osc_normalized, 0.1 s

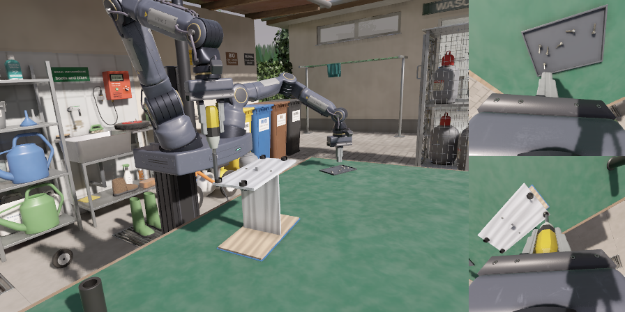R 414 -345 334, -1 0 -100, -49 -87 1, 33. L 420 563 38, 0 0 -100, -71 -70 0, 0. Base. Camera 929 -908 436, -61 76 -23, 79 61 -7

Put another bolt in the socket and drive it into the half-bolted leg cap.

[-0.003, 0.001, -0.003, 0.000, 0.000, 0.000, 1.00, 0.000, 0.000, 0.000, 0.000, 0.000, 0.000, 1.00, 0.000, 0.000, 0.000]
